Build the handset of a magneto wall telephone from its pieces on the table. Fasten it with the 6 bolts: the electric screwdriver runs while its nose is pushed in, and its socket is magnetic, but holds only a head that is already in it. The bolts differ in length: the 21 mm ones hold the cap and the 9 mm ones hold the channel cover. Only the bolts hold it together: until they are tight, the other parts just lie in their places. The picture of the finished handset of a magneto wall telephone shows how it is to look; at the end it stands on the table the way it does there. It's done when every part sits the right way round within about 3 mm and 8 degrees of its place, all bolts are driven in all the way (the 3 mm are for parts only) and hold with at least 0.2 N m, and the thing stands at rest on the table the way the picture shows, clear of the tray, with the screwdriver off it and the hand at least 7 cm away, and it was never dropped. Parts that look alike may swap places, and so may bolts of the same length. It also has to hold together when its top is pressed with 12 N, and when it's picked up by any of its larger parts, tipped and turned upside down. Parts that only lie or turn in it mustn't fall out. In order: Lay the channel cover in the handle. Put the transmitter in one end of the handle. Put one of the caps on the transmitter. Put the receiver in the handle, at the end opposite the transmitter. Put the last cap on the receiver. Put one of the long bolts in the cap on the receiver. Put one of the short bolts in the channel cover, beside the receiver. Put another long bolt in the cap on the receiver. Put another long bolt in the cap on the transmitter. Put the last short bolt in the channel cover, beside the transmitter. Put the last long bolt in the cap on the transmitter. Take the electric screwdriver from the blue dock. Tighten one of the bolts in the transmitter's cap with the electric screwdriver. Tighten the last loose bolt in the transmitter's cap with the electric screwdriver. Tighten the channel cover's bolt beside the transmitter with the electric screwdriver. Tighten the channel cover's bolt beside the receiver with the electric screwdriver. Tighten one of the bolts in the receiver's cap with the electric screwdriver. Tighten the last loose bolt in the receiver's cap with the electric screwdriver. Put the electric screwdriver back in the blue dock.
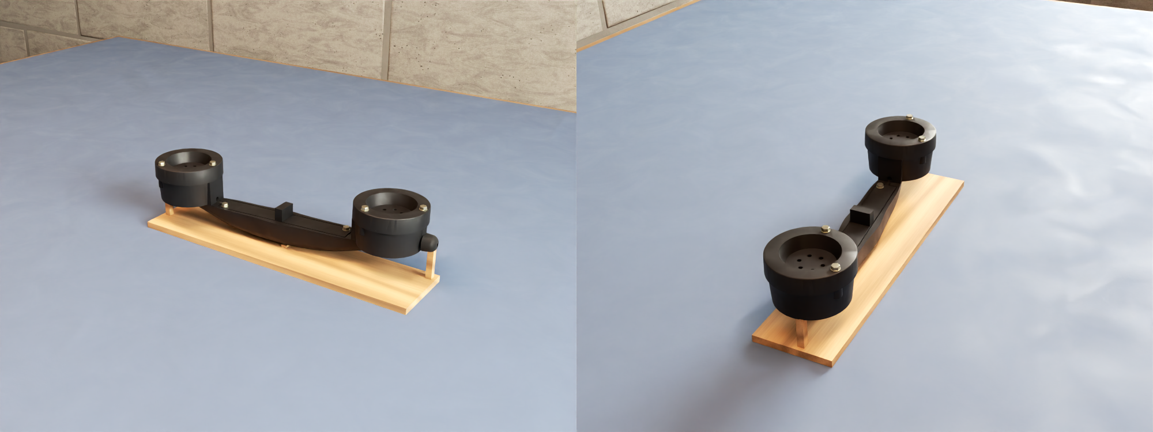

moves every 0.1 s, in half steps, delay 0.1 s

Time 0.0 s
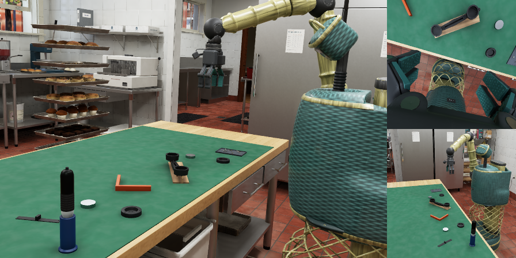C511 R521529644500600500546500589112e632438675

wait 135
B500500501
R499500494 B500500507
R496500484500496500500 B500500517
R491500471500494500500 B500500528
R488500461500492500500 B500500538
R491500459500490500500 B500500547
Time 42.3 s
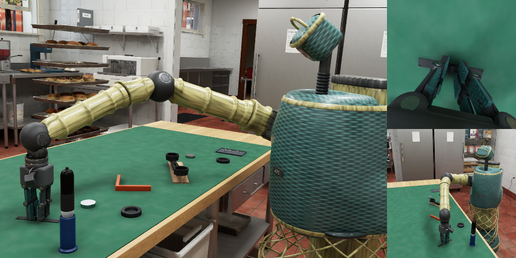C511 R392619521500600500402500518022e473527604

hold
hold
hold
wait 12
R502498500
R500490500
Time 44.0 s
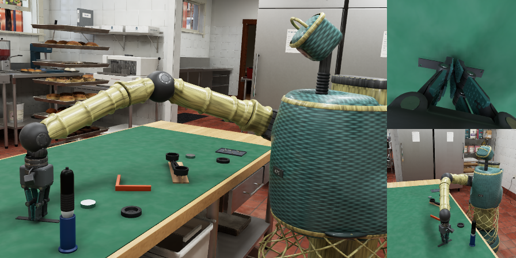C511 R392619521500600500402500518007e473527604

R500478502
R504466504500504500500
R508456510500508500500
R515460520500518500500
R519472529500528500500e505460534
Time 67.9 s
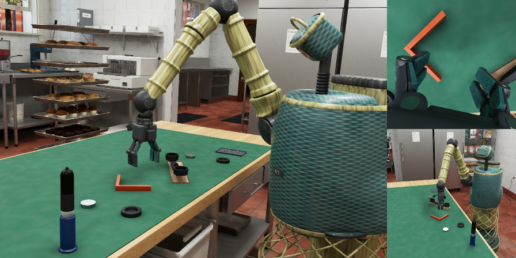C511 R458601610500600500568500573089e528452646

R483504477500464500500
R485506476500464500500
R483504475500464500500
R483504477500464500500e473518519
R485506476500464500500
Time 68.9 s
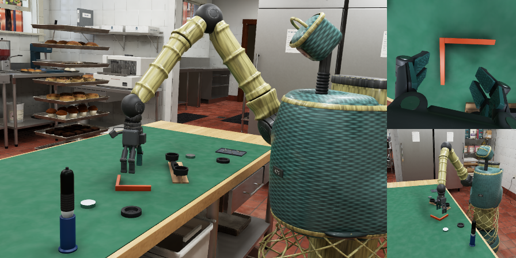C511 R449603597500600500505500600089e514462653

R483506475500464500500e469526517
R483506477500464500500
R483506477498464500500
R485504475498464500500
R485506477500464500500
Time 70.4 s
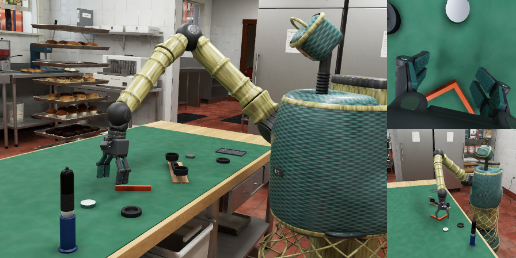C511 R435609577492599488417500555089e495481664

R485508478486468506500
R485508478484468509500
R487508478482468507500
R487506476482468505500
R485508476482468505500
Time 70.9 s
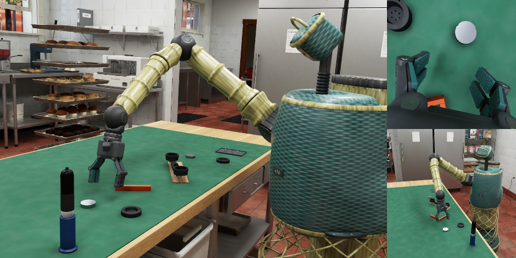C511 R431611571493596472404500527089e489494675

R485506474480470505500
R483508471476476503500
R481510467472482503500
R477512463468488503500e473586543
R475512459466494503500
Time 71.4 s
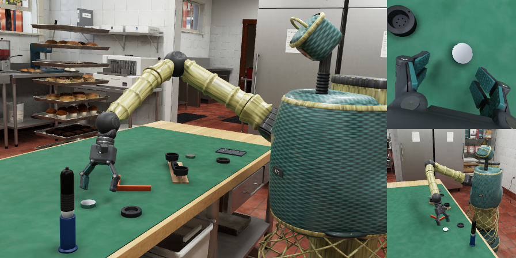C511 R425613562498586450400500505089e481513686

R479510467472498501500
R487506478482500501500
R494502488490500500500
hold
hold
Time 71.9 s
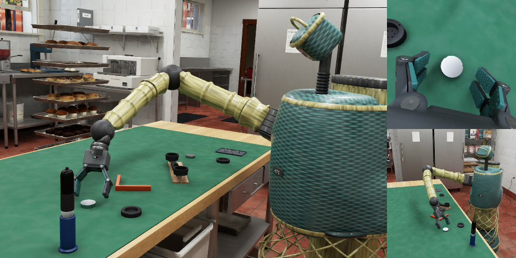C511 R422615557498578438400500504089e478524690

hold
hold
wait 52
R500498498504504500500
R500496496508508500492
R500494492516514499500
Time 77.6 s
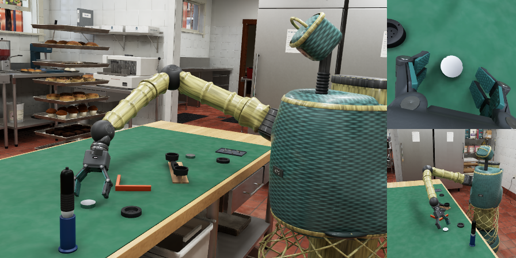C511 R422615557497579439400501506089e478521688

R500492492522520497491
R500490492526522497500
R500490494526522495497e515422417
R500492494526524495500
R498492492528524493496
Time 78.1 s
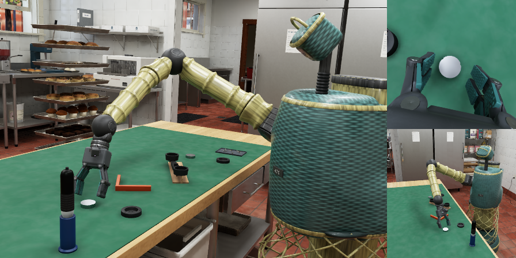C511 R421613556490590457403501525073e482500667

R500492492528524491500
R502494492526524491500e511462416
R500496492526524491500
R500496490526522489500
R502496488524522487500
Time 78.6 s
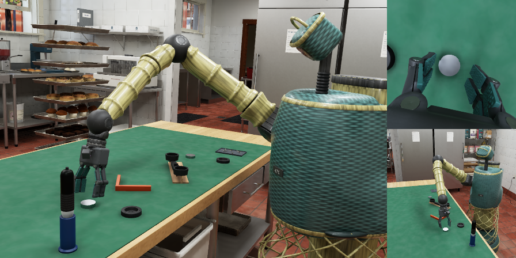C511 R421612554491598483411500546069e485490645

R502498490522522487500
R502504492518518489500
R502510494512514492500
R500518498508508496500
R500522500
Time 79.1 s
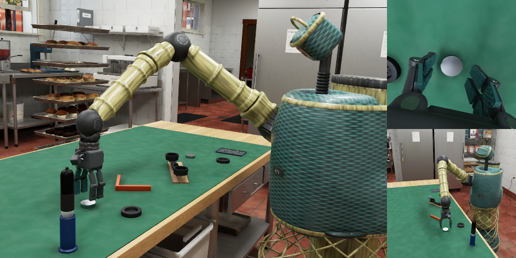C511 R421613552499600499421500561069e485491631

R502524500
R502520500
R502516500
R500510498
hold
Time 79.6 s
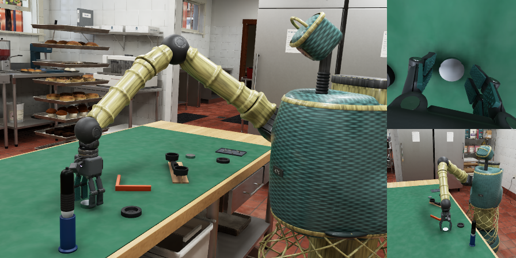C511 R422619552500600500421500561069e483493630

R500500500
hold
hold
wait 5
R502500500500500498460
R502500500500500498460
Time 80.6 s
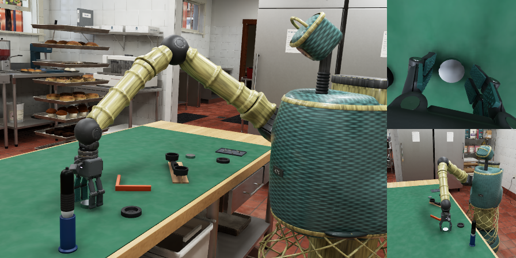C511 R422619552500600500421500561060e483494630

R500500500500500500460
R500502500500500502490
R500500498500500500490
R500500498500500500490
Re498504506
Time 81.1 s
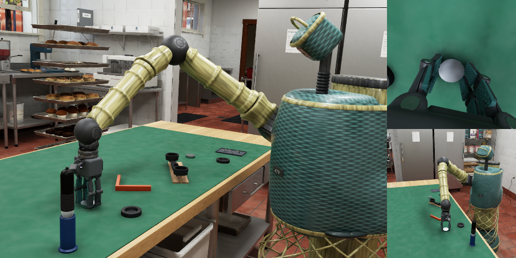C511 R422619551500600500421500561047e483494630

R500500500
hold
hold
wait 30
R500494500
R500486500
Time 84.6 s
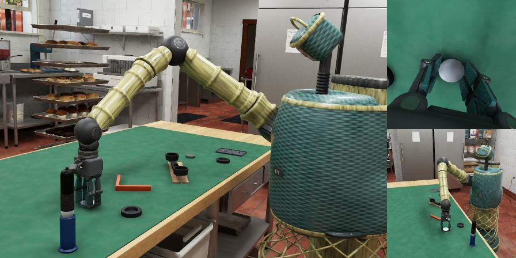C511 R422619552500600500421500561047e483494631

R504474506500504500500
R508466514500510500500
R513468524500518500500
R517476535500528500500
R520486543500534500500
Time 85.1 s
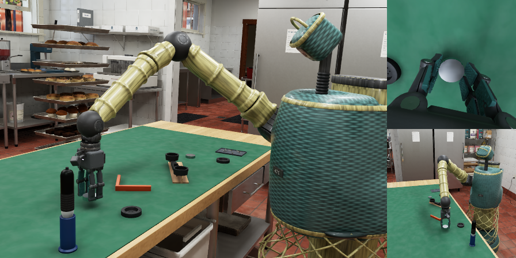C511 R424612556500600500428500569047e488487634

R520488545500536498500
R522488547500536498500
R522488547502536500500e527468521
R524488547502536500500
R522488545500536500500
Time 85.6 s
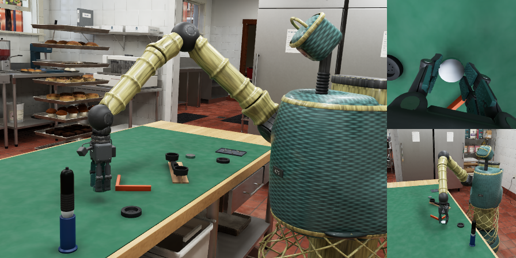C511 R429609568500600500455500589047e495478640

R522488545500536500500
R524490545502536498500
R524490545502536500500
R524490545500536500500
R524492545500536500500
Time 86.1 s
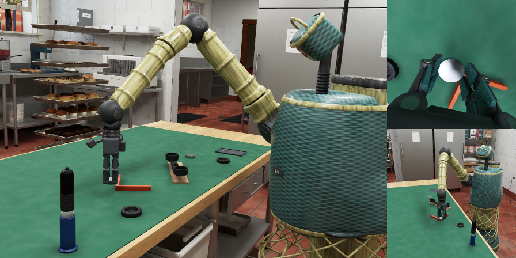C511 R436606581500600500489500599047e504469643

R522492543500536500500e526476509
R522492543500536498500
R522490545502536498500
R524490545502536500500
R524488545502536500500
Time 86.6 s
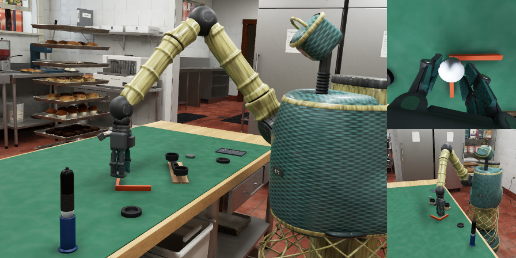C511 R441604594500600500524500597047e512462645

R524488545500536500500
R522490545500536500500
R522492545502534500500e530482505
R526494545502536500500
R526494547500536500500
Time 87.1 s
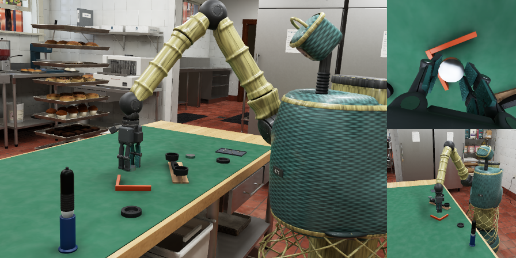C511 R448602606500600500555500583047e521456646

R524492547500536500500
R522492545500536498500
R522494545502536498500
R522494545502536500500
R522494545500536500500
